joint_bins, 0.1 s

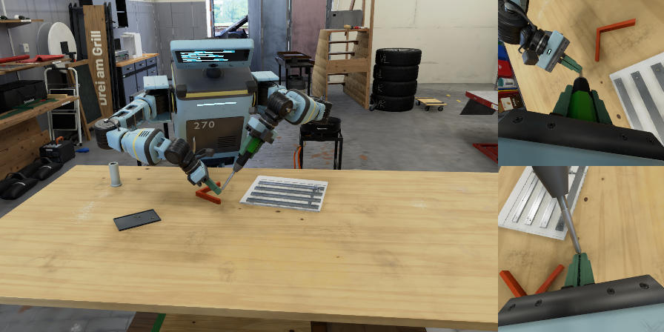R joints 107 40 -87 95 -77 52 -38, 550 -75 85, 5 63 -77, 100 -9 0, 2. L joints 113 28 -70 86 104 -78 76, 558 35 220, -5 -57 -82, -34 78 -53, 33. Torso joints 364. Base. Camera 1881 -287 681, -91 23 -35, 25 97 -2

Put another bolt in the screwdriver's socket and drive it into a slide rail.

128 128 128 128 128 128 128 0 128 127 128 126 129 128 132 0 128 128 128 128
